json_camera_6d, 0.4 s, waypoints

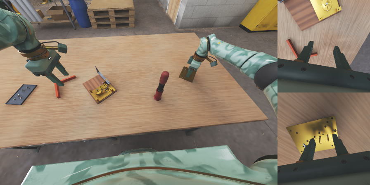R 352 -136 650, -1 54 84, -52 72 -46, 46. L -352 -66 429, 0 54 84, 8 84 -54, 54. Base. Camera 508, 0 -54 -84
{"right": {"position": [0.352, -0.136, 0.650], "rotation": [0.854, 0.442, -0.276, -0.521, 0.718, -0.462], "gripper": 0.046}, "left": {"position": [-0.352, -0.066, 0.429], "rotation": [0.997, -0.068, 0.044, 0.082, 0.838, -0.539], "gripper": 0.054}, "base": [0.000, 0.000, 0.000]}

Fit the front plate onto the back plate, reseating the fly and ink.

{"right": {"position": [0.353, -0.127, 0.662], "rotation": [0.854, 0.442, -0.274, -0.520, 0.720, -0.460], "gripper": 0.046}, "left": {"position": [-0.352, -0.066, 0.428], "rotation": [0.997, -0.071, 0.041, 0.082, 0.837, -0.541], "gripper": 0.054}, "base": [0.000, -0.001, 0.000]}
